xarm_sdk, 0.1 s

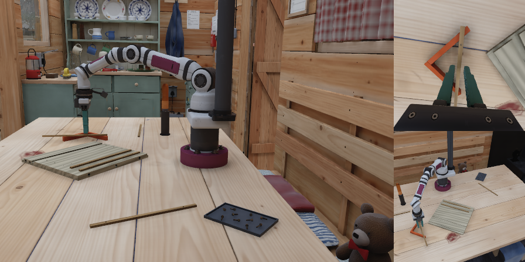R 462 -320 806, 0 0 -100, -6 100 0, 20. Camera 188 1221 1149, -13 -97 -22, -99 12 2
arm.set_servo_cartesian([461.7, -319.9, 806.0, 179.8, 0.1, -176.5])
arm.set_gripper_position(209)

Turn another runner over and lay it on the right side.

arm.set_servo_cartesian([460.7, -320.6, 796.7, 179.8, 0.1, -176.0])
